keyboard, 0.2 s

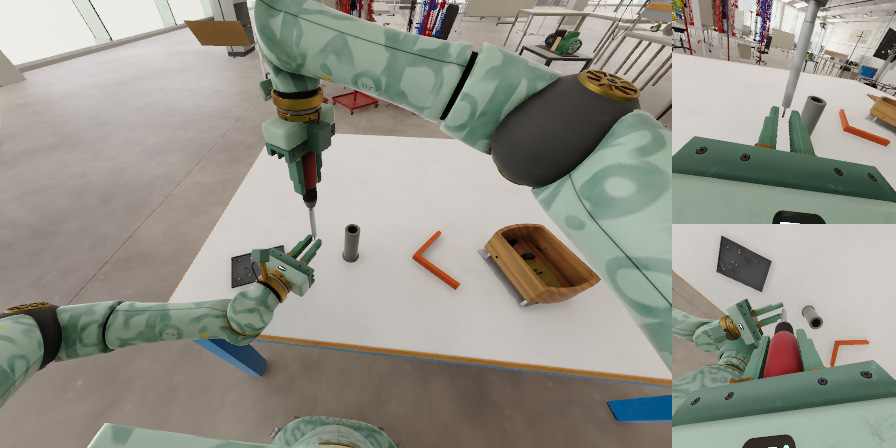R -52 253 336, 0 100 0, 58 0 81, 35. L -55 426 327, 50 7 86, 86 0 -50, 16. Base. Head 6 48. Camera 1299, 0 74 67, 100 0 0

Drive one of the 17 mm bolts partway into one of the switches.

R> r6 x10
